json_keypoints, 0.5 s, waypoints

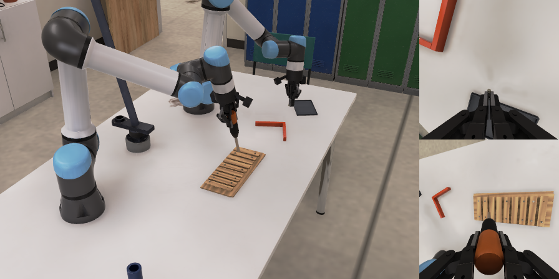R 414 22 218, 6 30 -95, -3 -95 -30, 32. L 471 570 53, 4 -19 -98, -68 71 -17, 2. Camera 1014 -1300 1013, -40 76 -52, 89 45 -2
{"right": {"points": [406.0, -13.8, 332.4, 414.4, 47.3, 226.2, 413.0, -2.7, 210.3]}, "left": {"points": [466.2, 593.0, 171.0, 463.9, 577.5, 51.5, 478.8, 561.9, 55.3]}}

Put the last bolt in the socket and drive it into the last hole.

{"right": {"points": [423.9, 51.3, 325.3, 430.4, 127.9, 231.6, 430.0, 98.2, 213.7]}, "left": {"points": [450.4, 502.1, 157.2, 449.7, 451.2, 48.0, 467.4, 443.3, 53.4]}}
